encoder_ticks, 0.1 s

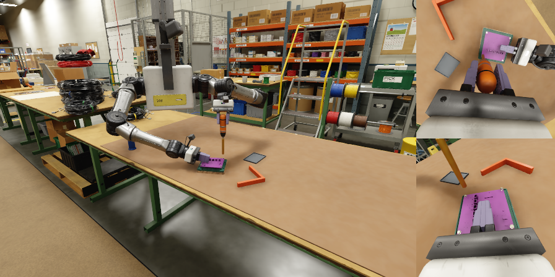R joints 69 10 -105 80 -72 -9 -36, 540 175 51, 32 92 -23, 94 -33 1, 0. L joints 68 53 -56 115 73 -95 -143, 522 260 231, 31 -10 -94, -30 -96 0, 31. Torso joints 261. Base. Camera 1561 51 537, -93 12 -35, 14 99 -2
2833,2162,850,2963,1232,1941,1643,0,2827,2650,1409,3355,2877,964,426,31,261,0,0,2048

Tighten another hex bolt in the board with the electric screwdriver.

2835,2162,843,2964,1238,1942,1641,0,2850,2590,1395,3267,2856,964,394,0,261,0,0,2048
